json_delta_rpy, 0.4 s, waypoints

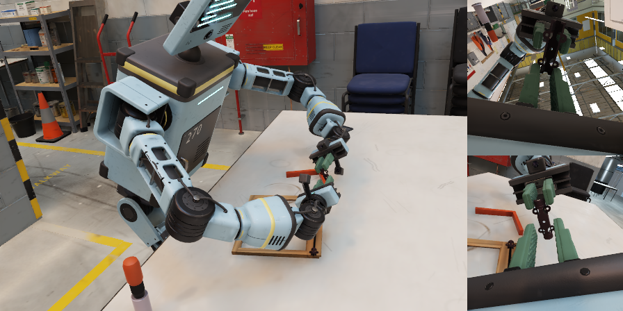R 514 -28 139, -1 100 0, 87 1 49, 24. L 497 8 168, 0 -100 0, 87 0 50, 15. Base. Camera 775 -1096 755, -41 81 -42, 91 41 -11

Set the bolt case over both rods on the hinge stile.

{"right": {"position": {"x": -1.7, "y": 19.1, "z": -0.8}, "rotation": {"roll": 0.0, "pitch": 0.0, "yaw": -0.5}}, "left": {"grip": 0.09}, "base": {"forward": -0.2, "left": 0.0, "turn_left": 0.0}}
